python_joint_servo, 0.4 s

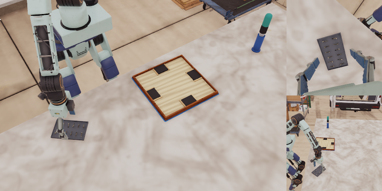R joints 37 45 5 103 -6 32 -79, 441 -268 40, -1 0 -100, -77 64 1, 118. Torso joints 355. Base. Camera 1208 -375 1099, -53 34 -78, 56 83 -1
arm.servo_j([0.643, 0.788, 0.083, 1.801, -0.108, 0.562, -1.372])
arm.gripper.move(0.118)
torso.move(0.355)
base.move(0.000, 0.000, 0.000)

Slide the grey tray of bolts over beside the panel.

arm.servo_j([0.649, 0.807, 0.084, 1.795, -0.113, 0.548, -1.382])
